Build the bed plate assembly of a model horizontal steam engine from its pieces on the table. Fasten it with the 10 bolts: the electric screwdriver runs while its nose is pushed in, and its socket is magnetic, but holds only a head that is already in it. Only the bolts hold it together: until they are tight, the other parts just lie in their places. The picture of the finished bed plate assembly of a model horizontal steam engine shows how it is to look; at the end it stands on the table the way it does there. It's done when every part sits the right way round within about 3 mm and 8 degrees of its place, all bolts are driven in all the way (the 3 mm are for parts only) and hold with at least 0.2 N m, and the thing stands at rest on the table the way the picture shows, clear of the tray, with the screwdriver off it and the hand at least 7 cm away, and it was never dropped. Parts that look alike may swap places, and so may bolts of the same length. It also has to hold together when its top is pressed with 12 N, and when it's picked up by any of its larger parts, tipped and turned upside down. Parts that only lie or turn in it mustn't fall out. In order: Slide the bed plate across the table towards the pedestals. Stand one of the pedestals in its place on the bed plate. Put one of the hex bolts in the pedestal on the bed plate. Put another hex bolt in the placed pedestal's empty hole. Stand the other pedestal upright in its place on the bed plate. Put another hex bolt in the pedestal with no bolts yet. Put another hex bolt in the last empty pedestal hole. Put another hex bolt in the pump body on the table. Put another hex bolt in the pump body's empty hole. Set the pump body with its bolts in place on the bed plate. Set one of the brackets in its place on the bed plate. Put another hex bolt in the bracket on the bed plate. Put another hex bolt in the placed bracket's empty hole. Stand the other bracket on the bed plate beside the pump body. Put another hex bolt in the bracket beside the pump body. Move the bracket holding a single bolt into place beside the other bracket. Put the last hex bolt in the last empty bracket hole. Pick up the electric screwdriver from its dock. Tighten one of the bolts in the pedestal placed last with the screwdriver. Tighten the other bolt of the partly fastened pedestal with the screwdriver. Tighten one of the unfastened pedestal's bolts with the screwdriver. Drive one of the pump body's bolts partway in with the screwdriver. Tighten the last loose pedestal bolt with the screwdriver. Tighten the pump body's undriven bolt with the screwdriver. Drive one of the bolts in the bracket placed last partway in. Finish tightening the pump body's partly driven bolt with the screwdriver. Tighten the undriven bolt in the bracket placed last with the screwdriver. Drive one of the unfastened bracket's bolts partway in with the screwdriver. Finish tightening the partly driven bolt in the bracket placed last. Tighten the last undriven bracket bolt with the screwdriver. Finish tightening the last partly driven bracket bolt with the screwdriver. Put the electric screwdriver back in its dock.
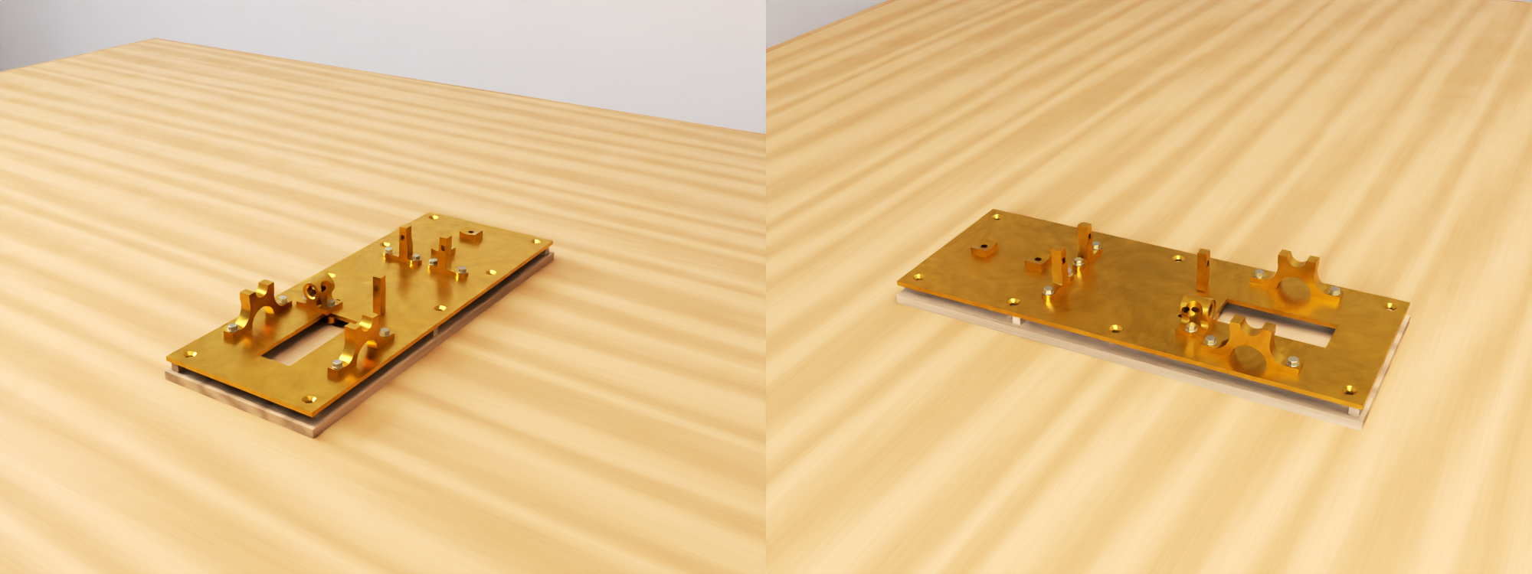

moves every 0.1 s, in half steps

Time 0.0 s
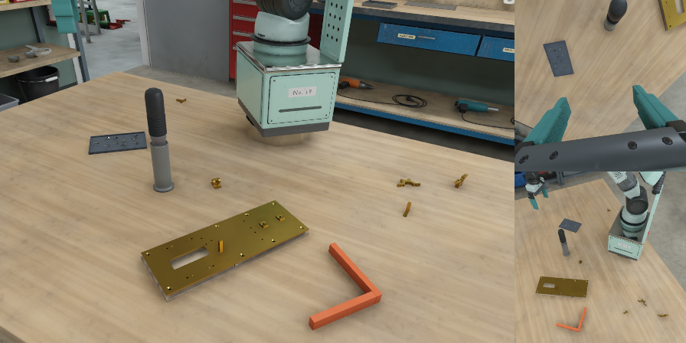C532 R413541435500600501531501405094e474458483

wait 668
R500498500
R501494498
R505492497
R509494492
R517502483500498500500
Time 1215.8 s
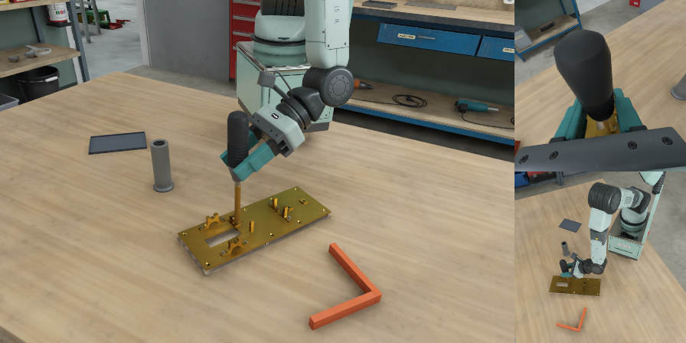C532 R490589392427554458449499586042e522480440

hold
Re490504497
hold
hold
hold
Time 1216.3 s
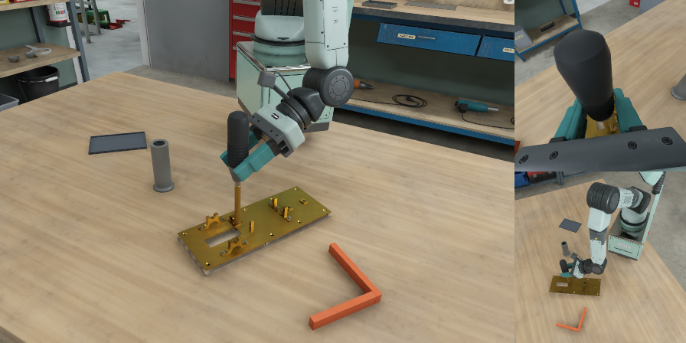C532 R490589392427554458449499586042e520481440

hold
hold
hold
hold
hold
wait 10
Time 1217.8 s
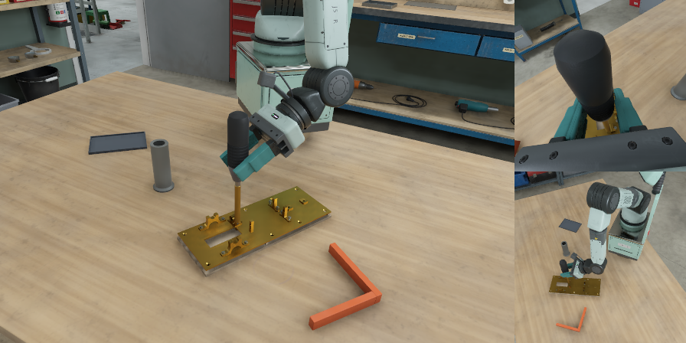C532 R490589392427554458449499586042e520481440

hold
hold
hold
hold
hold
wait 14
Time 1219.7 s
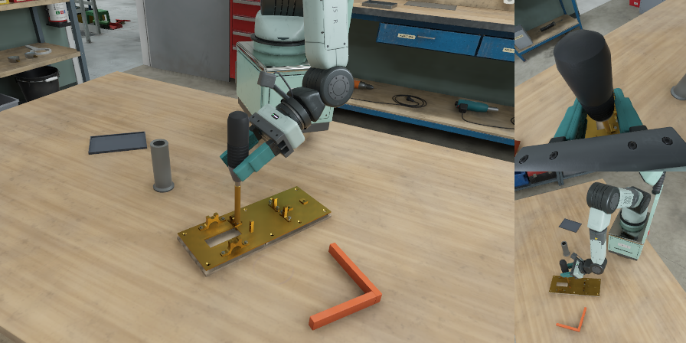C532 R490589392427554458449499586042e520481440

hold
hold
hold
hold
hold
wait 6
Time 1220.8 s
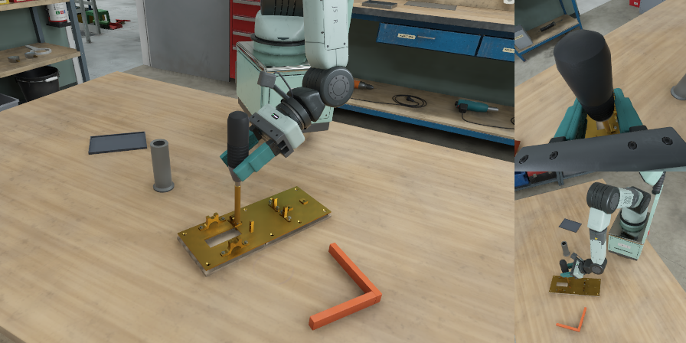C532 R490589392427554458449499586042e520481440

hold
hold
hold
hold
hold
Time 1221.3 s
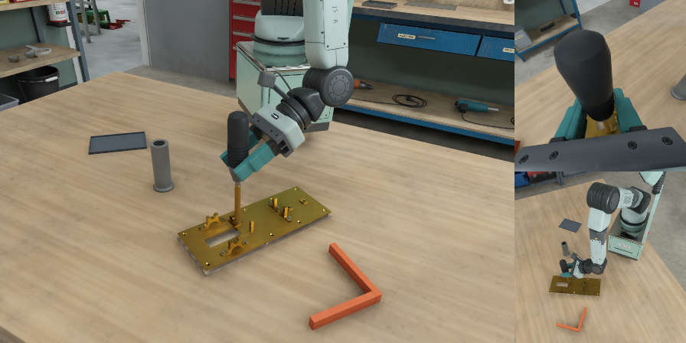C532 R490589392427554458449499586042e520481440

hold
hold
hold
hold
hold
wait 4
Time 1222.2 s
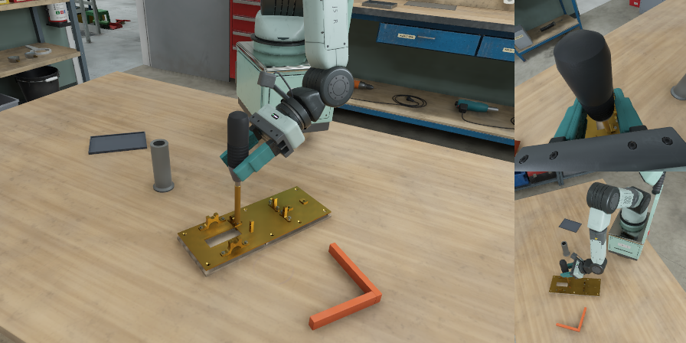C532 R490589392427554458449499586042e520481440

hold
hold
hold
hold
hold
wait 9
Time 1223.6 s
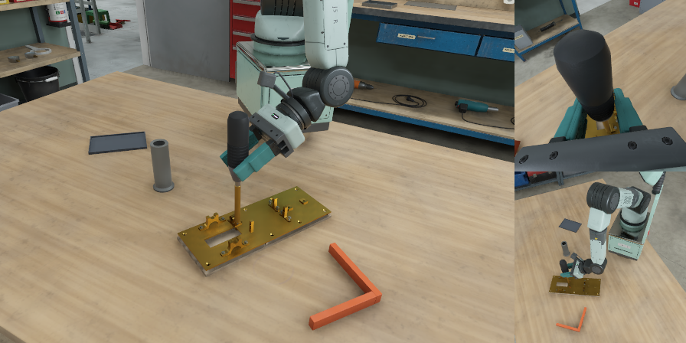C532 R490589392427554458449499586042e520481440

hold
hold
hold
hold
hold
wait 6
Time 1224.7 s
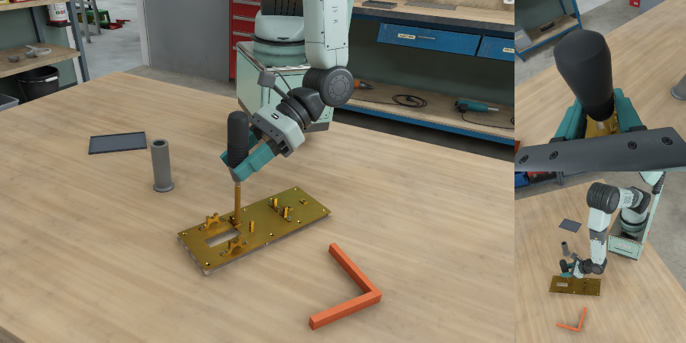C532 R490589392427554458449499586042e520481440

hold
hold
hold
hold
hold
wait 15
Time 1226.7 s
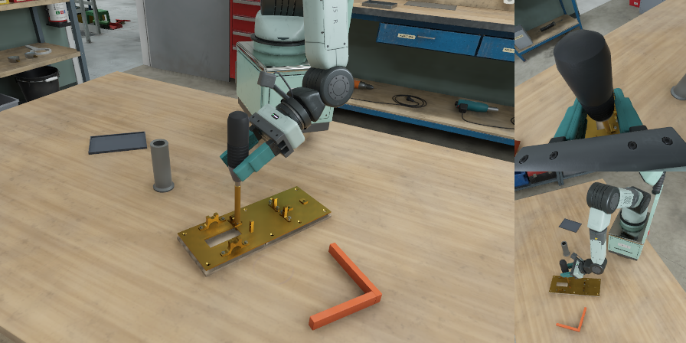C532 R490589392427554458449499586042e520481440

hold
hold
hold
hold
hold
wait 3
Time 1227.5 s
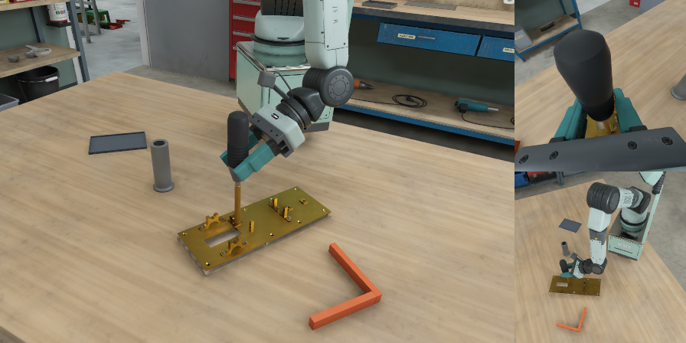C532 R490589392427554458449499586042e520481440

hold
hold
hold
hold
hold
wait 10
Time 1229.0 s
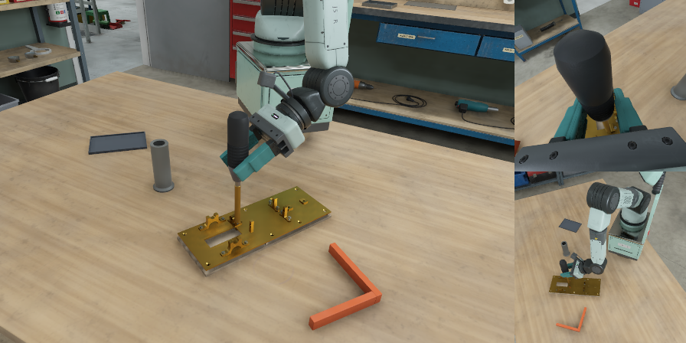C532 R490589392427554458449499586042e520481440

hold
hold
hold
hold
hold
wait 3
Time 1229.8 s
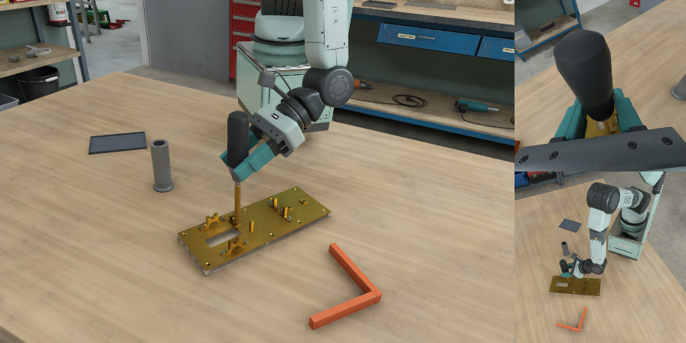C532 R490589392427554458449499586042e520481440

hold
hold
hold
hold
hold
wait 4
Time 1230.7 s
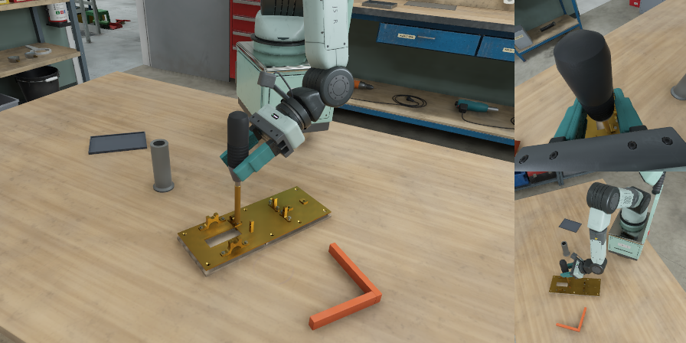C532 R490589392427554458449499586042e520481440

hold
hold
hold
hold
hold
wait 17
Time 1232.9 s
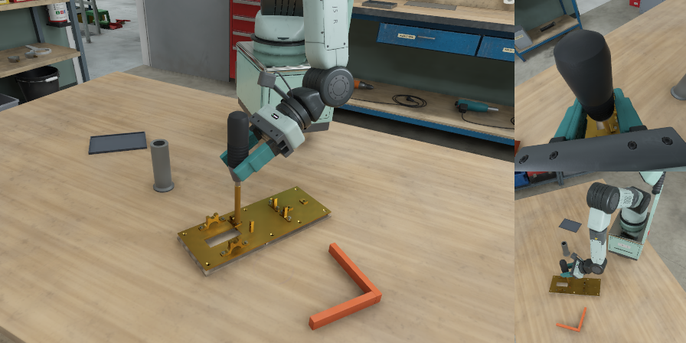C532 R490589392427554458449499586042e520481440

hold
hold
hold
hold
hold
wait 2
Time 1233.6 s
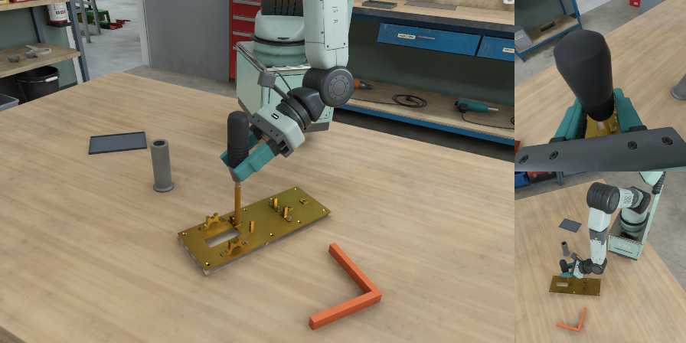C532 R490589392427554458449499586042e520481440

hold
hold
hold
hold
hold
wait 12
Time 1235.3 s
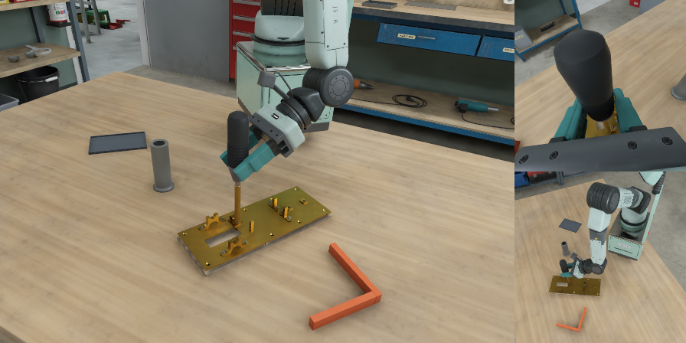C532 R490589392427554458449499586042e520481440

hold
hold
hold
hold
hold
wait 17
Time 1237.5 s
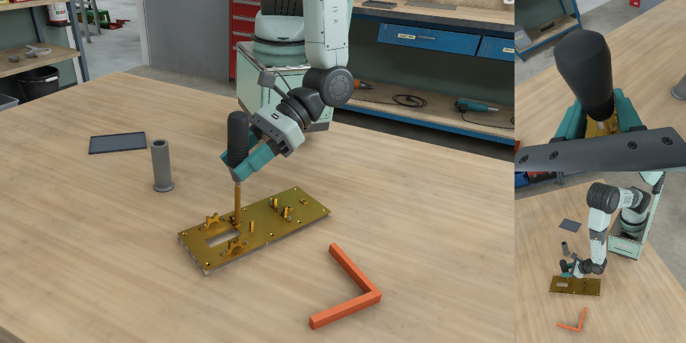C532 R490589392427554458449499586042e520481440

hold
hold
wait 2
R498500499
hold
hold
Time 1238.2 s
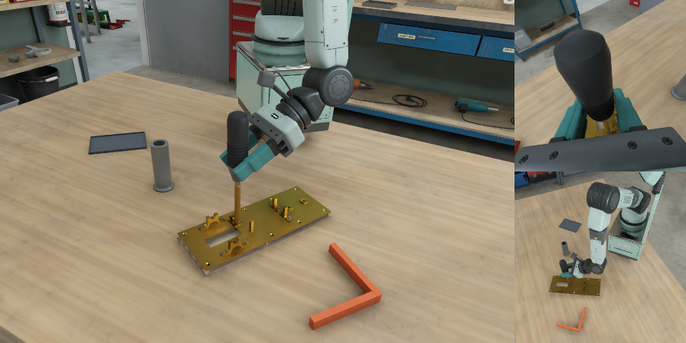C532 R490589392427554458449499586042e520480440

hold
hold
hold
hold
hold
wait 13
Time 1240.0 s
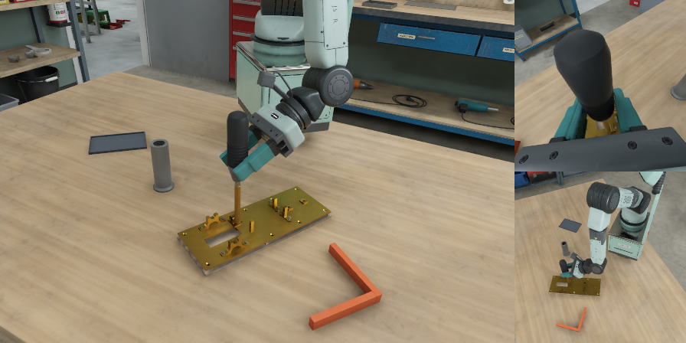C532 R490589392427554458449499586042e520480440

hold
hold
hold
hold
hold
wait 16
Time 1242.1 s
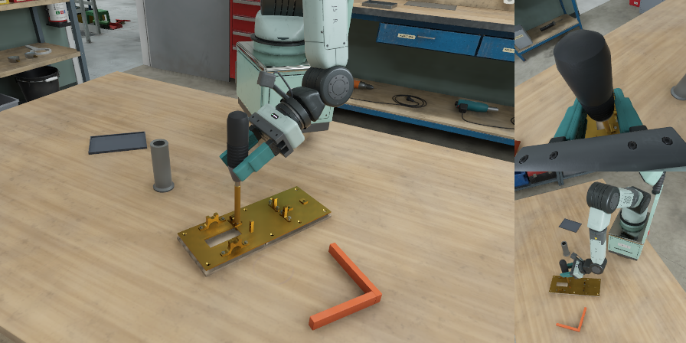C532 R490589392427554458449499586042e520480440

hold
hold
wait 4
R500500497
hold
hold
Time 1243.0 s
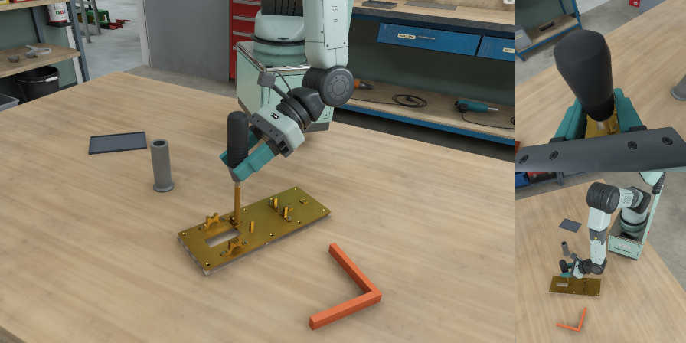C532 R490589392427554458449498586042e520481440

hold
hold
hold
hold
hold
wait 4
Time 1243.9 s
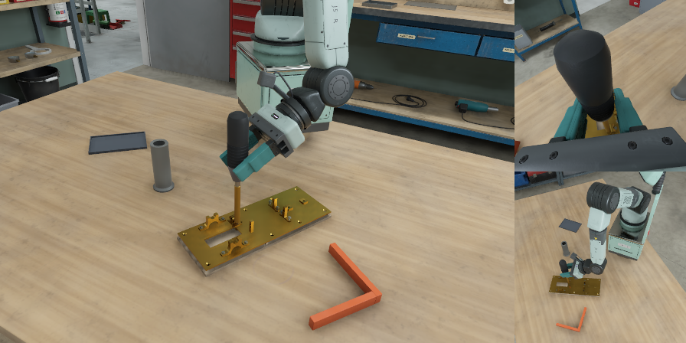C532 R490589392427554458449498586042e520481440

hold
hold
hold
hold
hold
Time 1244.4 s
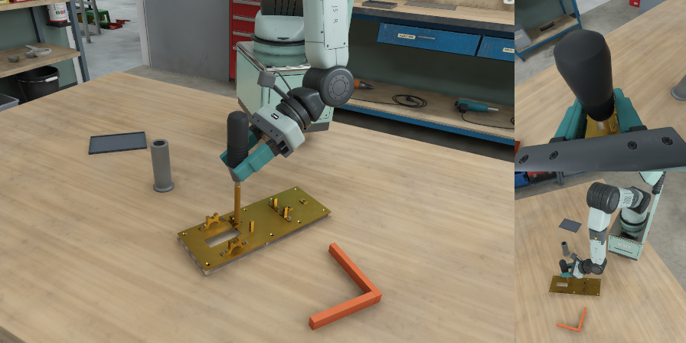C532 R490589392427554458449498586042e520481440

hold
hold
hold
hold
hold
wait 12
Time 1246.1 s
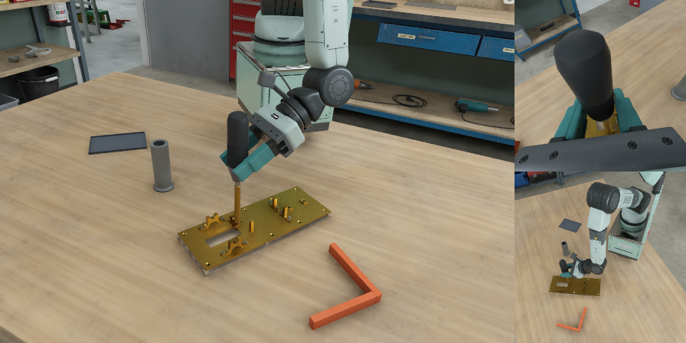C532 R490589392427554458449498586042e520481440

hold
hold
hold
hold
hold
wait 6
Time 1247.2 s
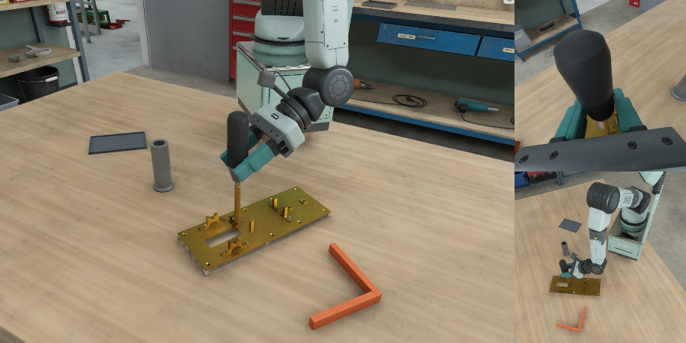C532 R490589392427554458449498586042e520481440

hold
hold
R500502500
R500506500
R500508500
R498508499
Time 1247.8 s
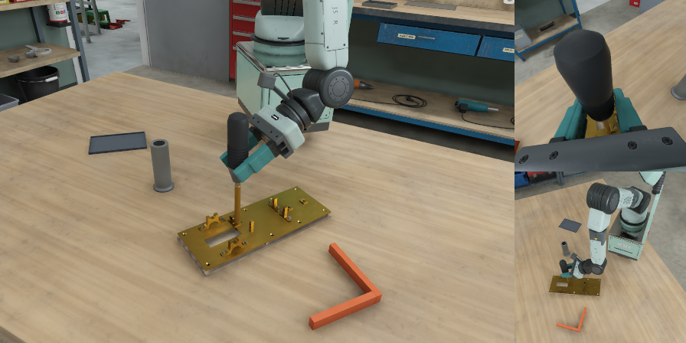C532 R490590392427554458449498586042e520481439

hold
hold
hold
R500504500
hold
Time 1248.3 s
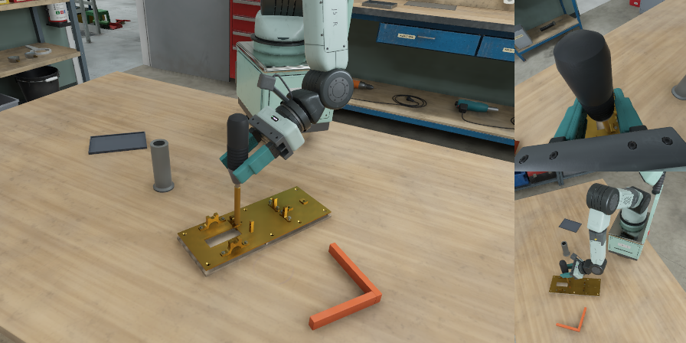C532 R490590392427554458449498586042e520481439

hold
hold
hold
hold
hold
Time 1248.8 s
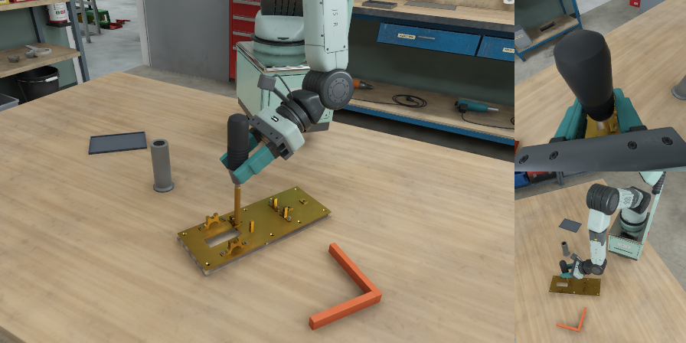C532 R490591392427553458449498586042e520482439

hold
R500504500
R500506500
hold
hold
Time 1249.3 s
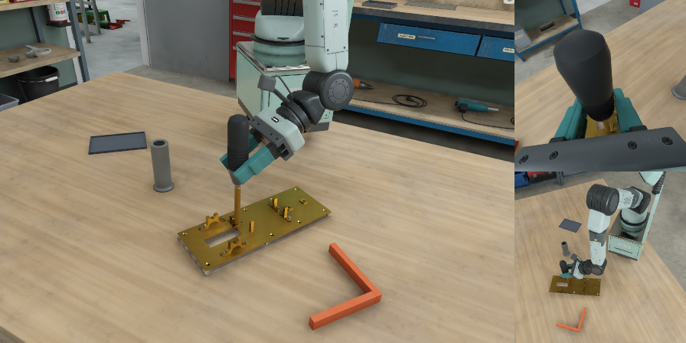C532 R490591392427553458449498586042e521482439

hold
hold
R498506499
R498506499500500500500
hold
